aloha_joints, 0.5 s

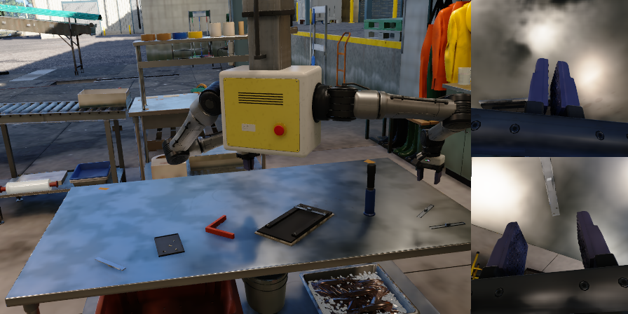R joints 78 68 -109 89 85 -60 -140, 473 -486 146, 0 0 -100, 29 96 0, 56. L joints 13 48 -35 129 48 -103 112, 340 259 159, 0 0 -100, 86 -50 0, 8. Torso joints 432. Base. Camera -1366 -568 819, 84 44 -31, 45 -89 -5
[0.230, 0.835, -0.619, 2.253, 0.835, -1.801, 1.957, 0.08, 1.368, 1.181, -1.911, 1.557, 1.491, -1.043, -2.438, 0.60, 0.432, 0.000, 0.000, 0.000]

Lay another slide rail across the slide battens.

[0.229, 0.834, -0.618, 2.253, 0.835, -1.800, 1.959, 0.09, 1.189, 1.062, -1.908, 1.371, 1.496, -0.875, -2.480, 0.60, 0.431, 0.000, 0.000, 0.000]
